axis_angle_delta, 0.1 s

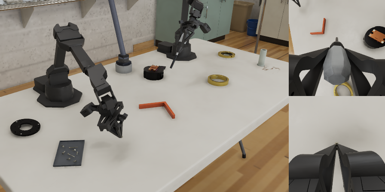R 570 -522 54, 15 22 -97, 48 -87 -12, 2. L 360 86 244, 3 -57 -82, -84 43 -33, 33. Camera 1310 -1138 703, -63 63 -45, 70 71 2

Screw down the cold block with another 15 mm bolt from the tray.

right position: 0.6 4.2 0.3; rotation: 0.31 -0.36 0.88 6.0; gripper: 0.0
left position: 0.0 0.0 0.0; rotation: -0.44 -0.77 -0.47 0.1; gripper: 2.9
